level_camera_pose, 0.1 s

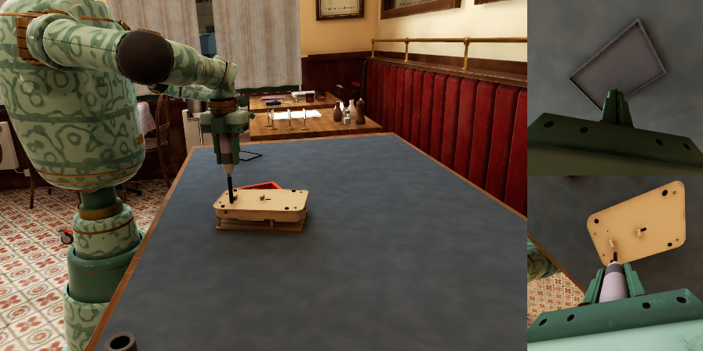R -108 282 1003, 0 100 2, 95 0 -31, 33. L -151 428 1684, 0 100 0, -4 0 -100, 2. Base. Camera 465, -2 31 95, 100 6 0
R473570501500600502595500469033 L462607671500600500496500400002 B500500500

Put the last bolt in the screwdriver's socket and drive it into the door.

R473571501500600502595500469023 L462607671500600500496500400000
